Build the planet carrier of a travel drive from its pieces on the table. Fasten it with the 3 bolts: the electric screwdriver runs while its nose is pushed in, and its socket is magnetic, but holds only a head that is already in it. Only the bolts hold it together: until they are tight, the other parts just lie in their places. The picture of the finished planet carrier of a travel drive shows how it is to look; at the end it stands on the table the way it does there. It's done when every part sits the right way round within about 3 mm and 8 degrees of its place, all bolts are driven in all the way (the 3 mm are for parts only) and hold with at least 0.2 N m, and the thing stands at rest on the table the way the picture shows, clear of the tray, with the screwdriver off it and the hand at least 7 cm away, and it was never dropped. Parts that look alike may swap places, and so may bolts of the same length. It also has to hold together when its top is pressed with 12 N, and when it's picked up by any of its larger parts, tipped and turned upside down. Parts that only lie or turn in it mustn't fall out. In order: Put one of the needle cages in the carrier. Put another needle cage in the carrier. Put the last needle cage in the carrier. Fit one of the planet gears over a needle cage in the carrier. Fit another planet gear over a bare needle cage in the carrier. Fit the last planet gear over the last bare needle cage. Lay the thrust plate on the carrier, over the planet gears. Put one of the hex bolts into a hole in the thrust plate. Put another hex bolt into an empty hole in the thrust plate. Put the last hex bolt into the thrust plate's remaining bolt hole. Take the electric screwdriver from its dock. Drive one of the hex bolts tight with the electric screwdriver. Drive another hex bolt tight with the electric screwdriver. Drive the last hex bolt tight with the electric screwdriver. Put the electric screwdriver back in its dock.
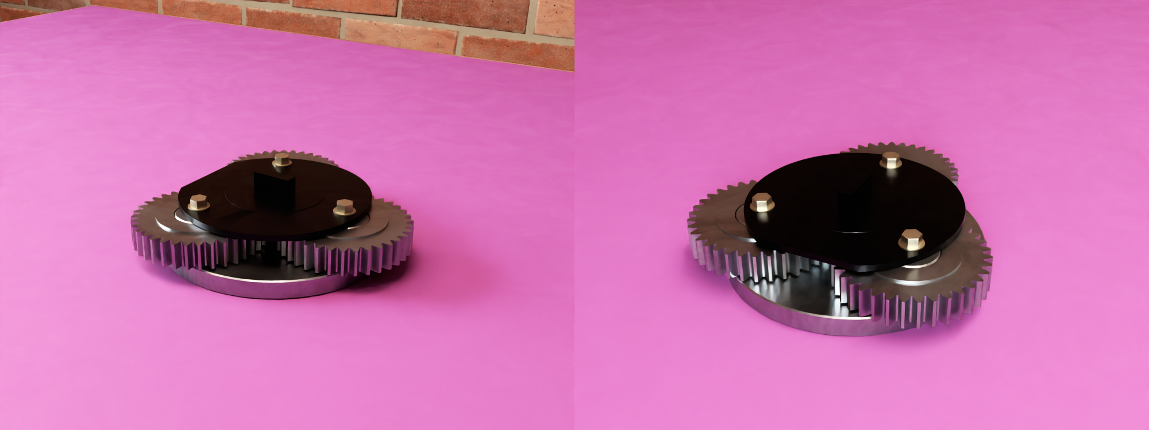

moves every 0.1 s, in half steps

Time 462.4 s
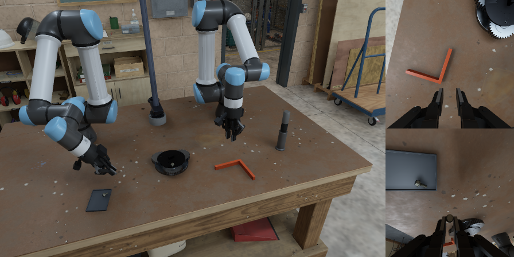C532 R418684472547586520485486598013 L540671508500600500437500578024

R574480569496504533500
R581484568495504535500
R583488567494502532500
R583490565494502532500
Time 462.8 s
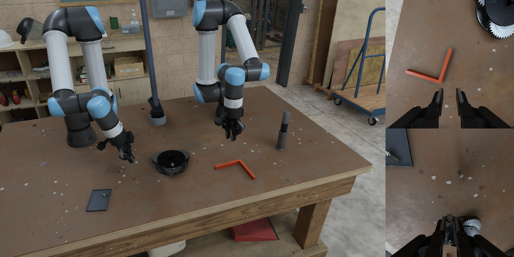C532 R435681487523596516490486599013 L540671508500600500437500578024

R582494566494504532500
R579500567494504532500
R575506566495504531500
R565510559496504527500
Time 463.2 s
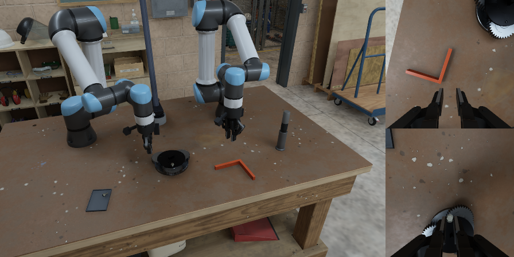C532 R452680501499599510496490599013 L540671508500600500437500578024

R553518547496502522500
R543526535496502518500
R528530524499502513500
R511524514498500508500
